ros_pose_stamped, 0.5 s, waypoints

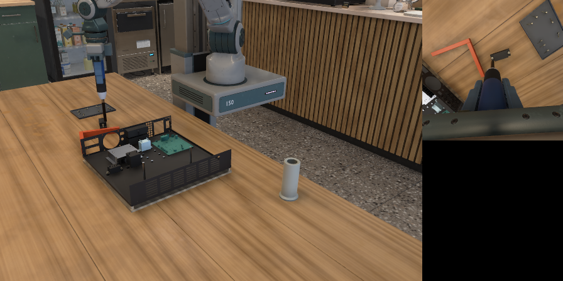R -60 -433 942, 0 -1 -100, -86 51 0, 33. Base. Camera 1146 -868 1304, -72 54 -43, 59 81 0
pose: {position: {x: -0.0603, y: -0.4330, z: 0.9419}, orientation: {x: 0.494, y: -0.870, z: 0.002, w: 0.002}}
gripper: {position: 0.0326}
base: {forward: 0.0000, left: 0.0000, turn_left: 0.000}

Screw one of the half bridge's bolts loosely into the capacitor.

pose: {position: {x: -0.0621, y: -0.4326, z: 0.9318}, orientation: {x: 0.494, y: -0.869, z: 0.003, w: 0.003}}
gripper: {position: 0.0226}
